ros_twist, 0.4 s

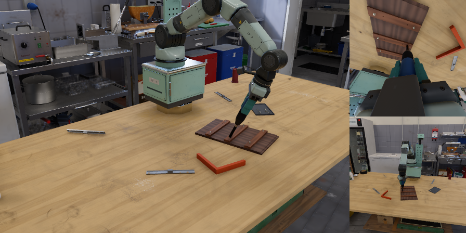R 504 -69 168, -39 -9 -91, 61 -78 -18, 36. Camera 1220 -1065 647, -69 60 -40, 66 75 0

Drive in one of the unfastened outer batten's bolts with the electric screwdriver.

twist: {linear: {x: -0.001, y: 0.001, z: 0.036}, angular: {x: 0.04, y: -0.16, z: 0.00}}
gripper: {position: 0.026}
